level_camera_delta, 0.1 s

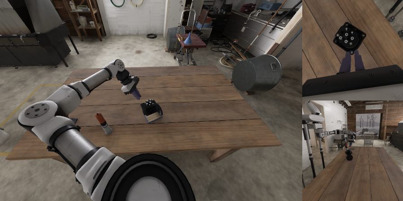R -80 502 480, 45 88 -14, -30 0 -95, 12. Base. Camera 1469, 0 75 67, 100 0 0

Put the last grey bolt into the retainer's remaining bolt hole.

R448510508505513513504
